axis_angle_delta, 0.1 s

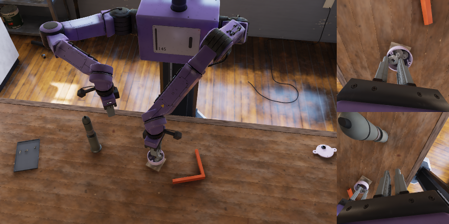R 438 -227 937, 0 1 -100, -86 -50 -1, 15. L 530 -30 833, 0 0 -100, 97 -25 0, 25. Base. Camera 1179 113 1923, -61 -9 -79, -14 99 0

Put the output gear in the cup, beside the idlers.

right position: 0.0 0.0 0.0; rotation: 0.25 0.96 -0.14 0.1
left position: 0.0 0.0 -0.3; gripper: 1.9
base: 0.0 0.0 0.0
